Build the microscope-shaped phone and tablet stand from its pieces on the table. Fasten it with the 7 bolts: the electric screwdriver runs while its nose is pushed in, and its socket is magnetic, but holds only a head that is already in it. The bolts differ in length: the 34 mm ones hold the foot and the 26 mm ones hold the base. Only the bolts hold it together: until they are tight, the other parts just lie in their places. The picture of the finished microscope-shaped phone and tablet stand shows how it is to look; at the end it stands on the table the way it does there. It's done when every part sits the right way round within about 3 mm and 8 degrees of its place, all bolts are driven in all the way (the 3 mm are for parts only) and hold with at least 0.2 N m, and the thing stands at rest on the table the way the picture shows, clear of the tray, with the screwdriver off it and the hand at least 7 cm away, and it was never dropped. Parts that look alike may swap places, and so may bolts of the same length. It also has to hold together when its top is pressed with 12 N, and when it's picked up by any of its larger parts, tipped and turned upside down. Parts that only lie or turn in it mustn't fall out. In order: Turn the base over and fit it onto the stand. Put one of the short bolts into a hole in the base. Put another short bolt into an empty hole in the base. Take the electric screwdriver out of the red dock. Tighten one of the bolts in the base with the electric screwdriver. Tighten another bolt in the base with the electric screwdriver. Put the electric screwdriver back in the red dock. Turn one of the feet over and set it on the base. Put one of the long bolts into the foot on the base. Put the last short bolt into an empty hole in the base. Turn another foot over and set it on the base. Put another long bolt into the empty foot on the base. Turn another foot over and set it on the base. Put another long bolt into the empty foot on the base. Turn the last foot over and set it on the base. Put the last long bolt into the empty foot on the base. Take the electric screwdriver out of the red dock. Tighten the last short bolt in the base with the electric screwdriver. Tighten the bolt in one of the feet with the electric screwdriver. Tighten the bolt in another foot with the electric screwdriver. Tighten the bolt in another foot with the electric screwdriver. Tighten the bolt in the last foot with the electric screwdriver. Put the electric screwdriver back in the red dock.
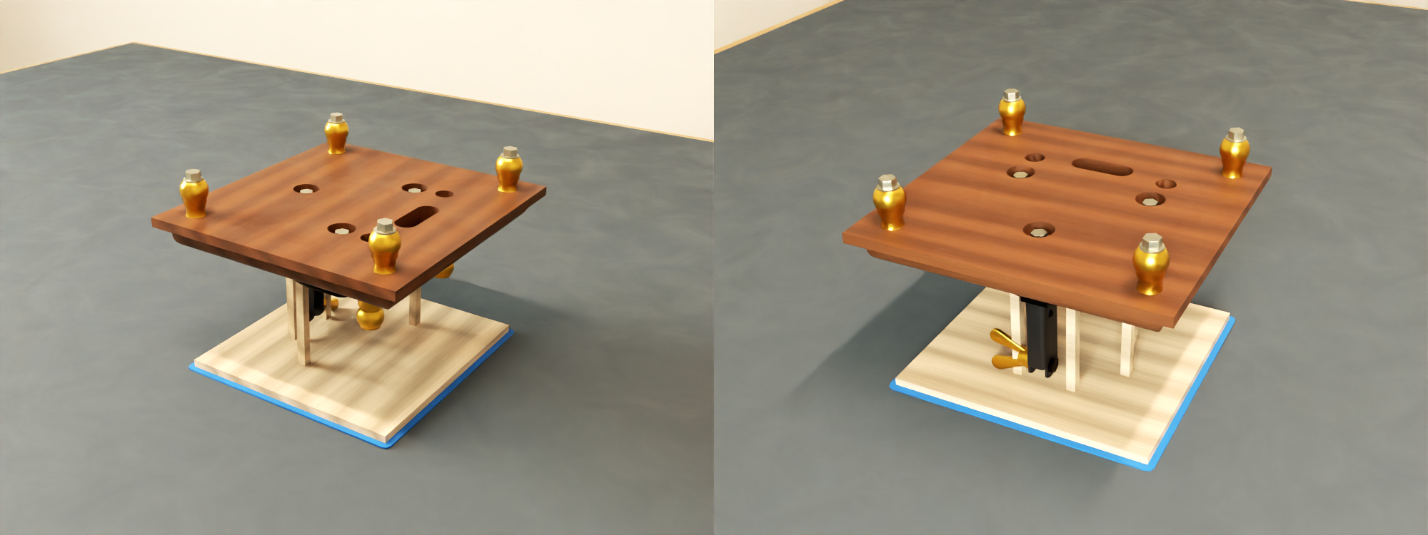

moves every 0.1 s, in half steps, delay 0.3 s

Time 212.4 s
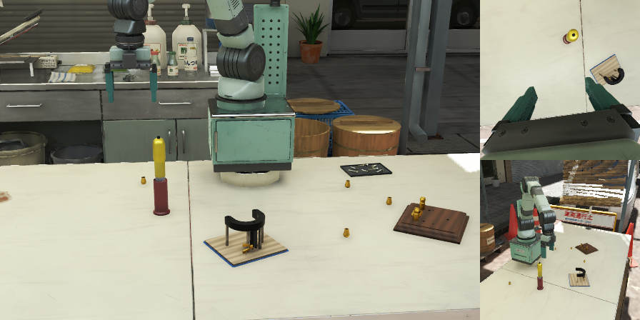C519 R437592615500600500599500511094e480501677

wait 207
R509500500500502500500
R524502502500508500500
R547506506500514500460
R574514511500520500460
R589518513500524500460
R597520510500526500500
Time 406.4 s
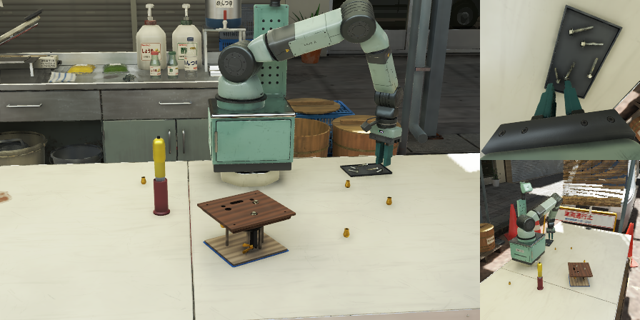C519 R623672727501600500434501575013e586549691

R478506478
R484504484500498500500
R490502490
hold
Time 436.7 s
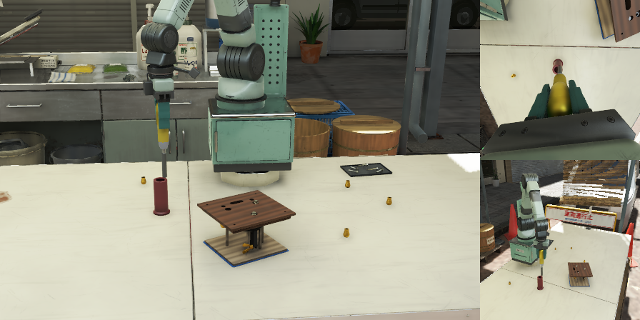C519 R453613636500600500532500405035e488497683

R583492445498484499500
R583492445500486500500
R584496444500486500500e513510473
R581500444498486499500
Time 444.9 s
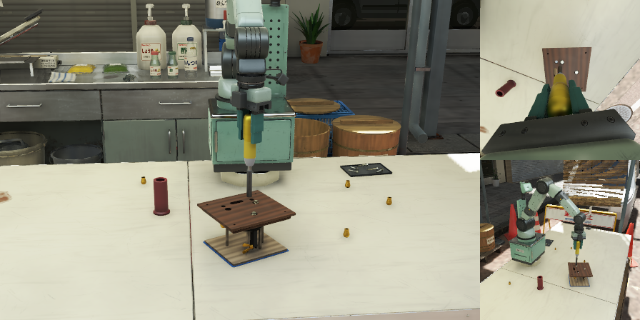C519 R511611597500600499566500425035e503505663

R511502501
R513502501
R513502501
R509502500
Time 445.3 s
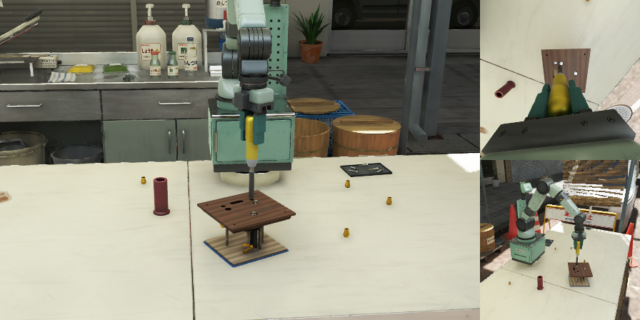C519 R512612597500600499566500425035e503505663

R507504499
R504506500
R503506499
R500504500
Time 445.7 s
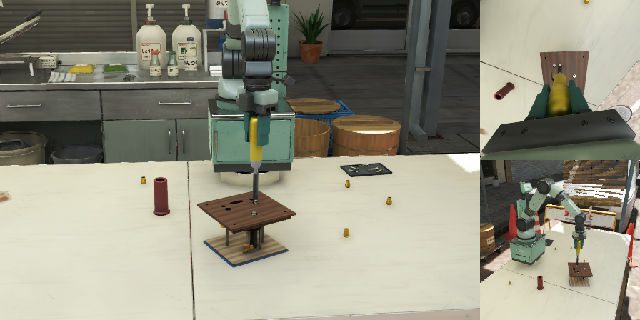C519 R514613597500600499566500425035e504505662

R498502499
R500498500
hold
hold
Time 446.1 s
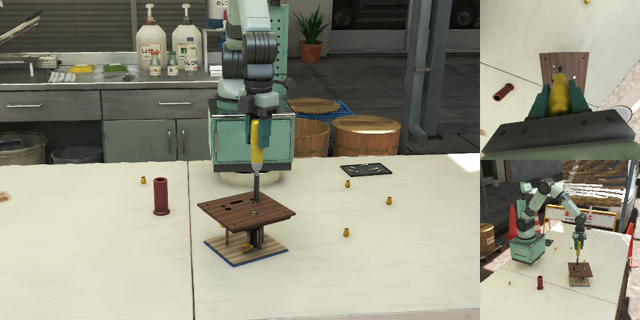C519 R515614597500600500566500425035e505506661

hold
hold
hold
hold
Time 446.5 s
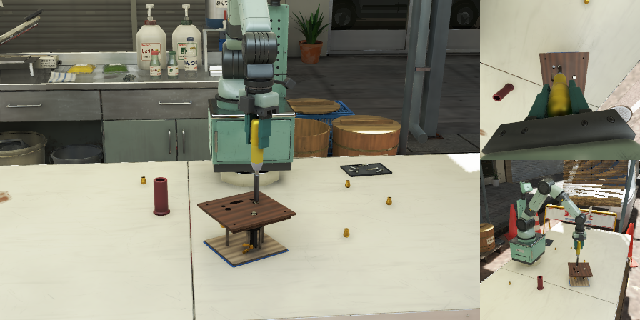C519 R515614597500600499566500425035e505506661

hold
R498500499
R498504499
R498508499
R500510500
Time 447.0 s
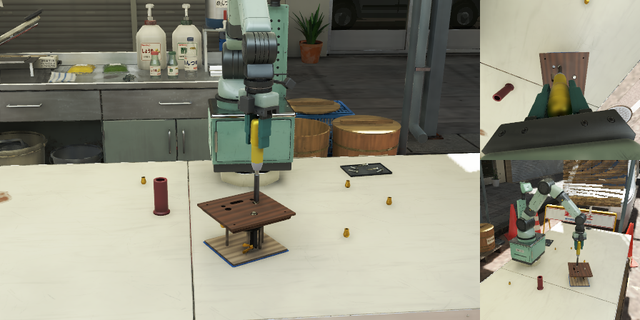C519 R515614597500600499566500425035e505506661

R499510502
hold
hold
R502508501
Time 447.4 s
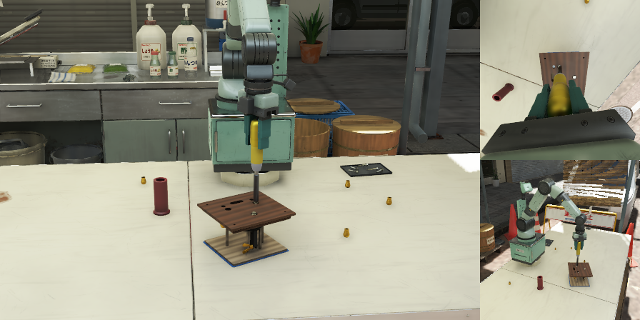C519 R515615597499600500566500425035e505506661

hold
hold
R504510500
hold
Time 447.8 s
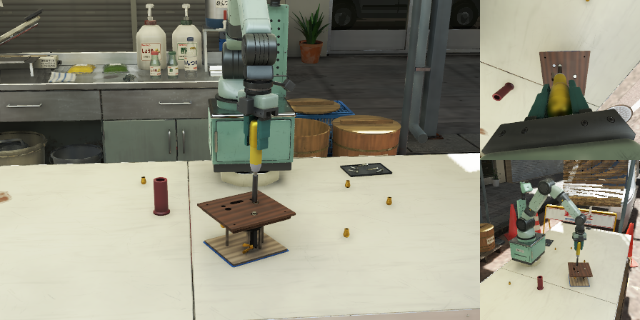C519 R514615597498600499566501425035e505506661

hold
hold
R502510501
hold
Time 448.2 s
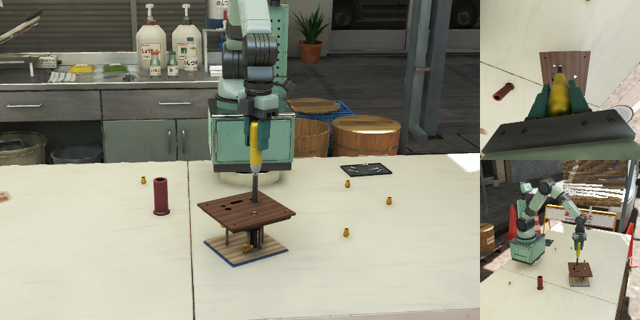C519 R514615597498600500566501425035e505506661

hold
hold
hold
hold
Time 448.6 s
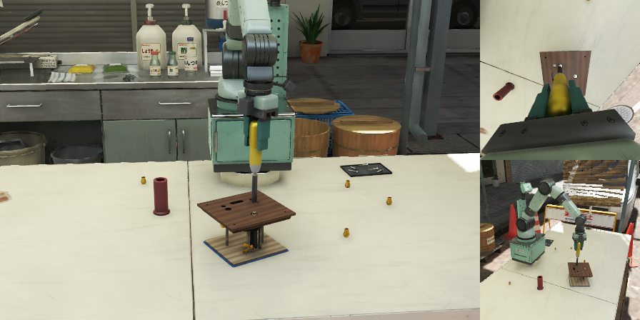C519 R514615597498600500566501425035e505506661

hold
hold
hold
hold
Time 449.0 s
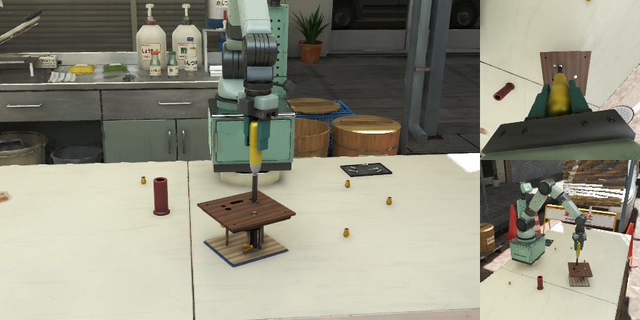C519 R514615597498600500566501425035e505507661

hold
hold
R503512499
R503510499
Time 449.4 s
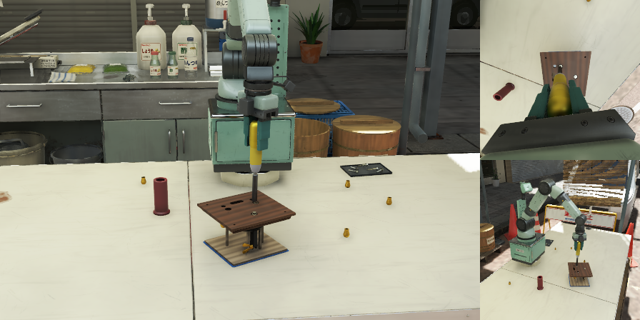C519 R514615597498600500566501425035e505507660

hold
hold
hold
R500506500
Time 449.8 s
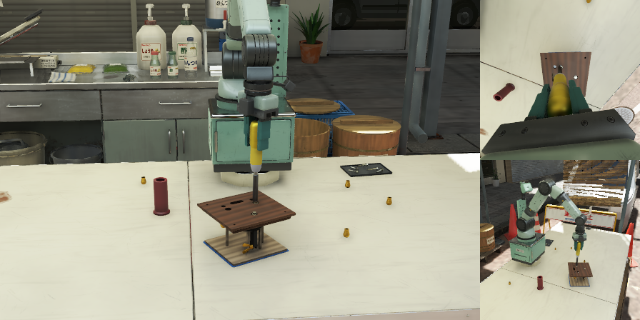C519 R515615597499600501566501425035e505507660

R500508500
R500510500
hold
hold
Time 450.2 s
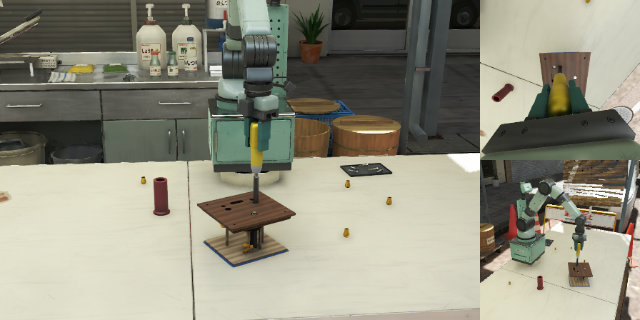C519 R515616597500600500566500425035e505507660

R500508500
R500510500
hold
hold
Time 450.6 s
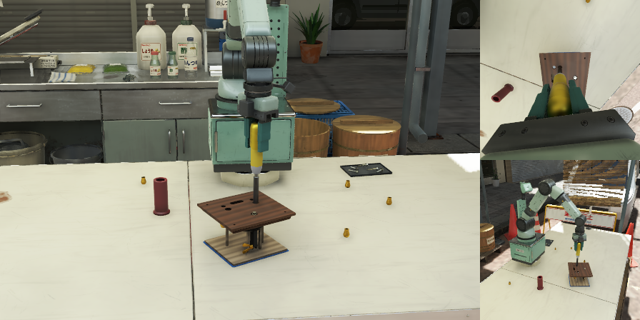C519 R515616597500600500566500425035e505507660

R500508500
hold
R500510500
hold
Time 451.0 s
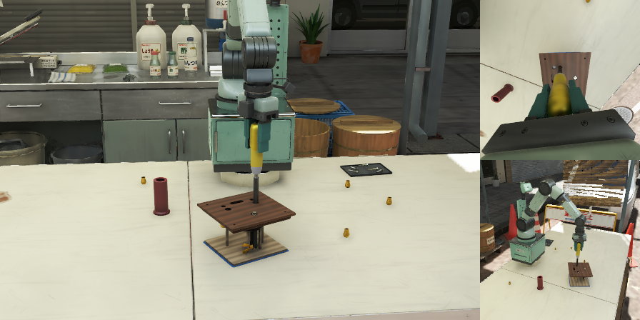C519 R515617597500600500566500425035e505507660

hold
hold
R500510500
hold
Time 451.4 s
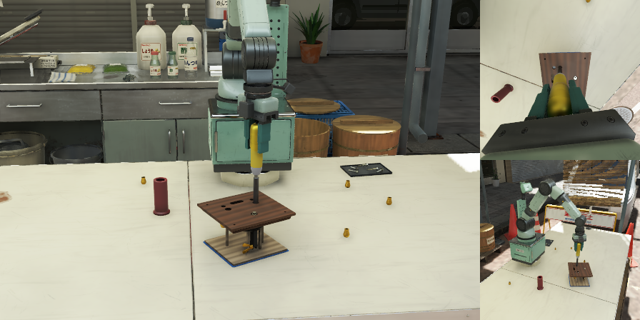C519 R515617597500600500566500425035e505507660

hold
hold
hold
hold
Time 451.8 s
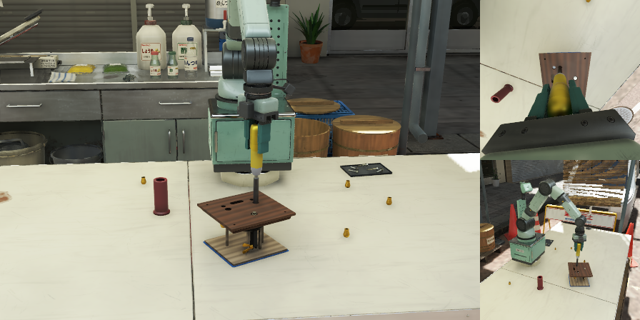C519 R515617597500600500566500425035e505507660

hold
Re555502503
hold
R503506499
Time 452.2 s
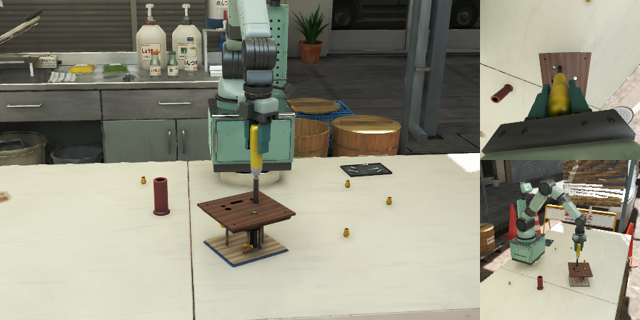C519 R515617597500600500566500425035e505507660

hold
R500508500
R500510500
hold
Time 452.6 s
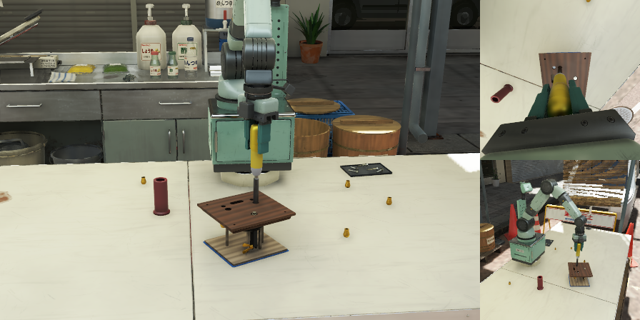C519 R515617597500600500566500425035e512507660

hold
hold
R500508500
hold
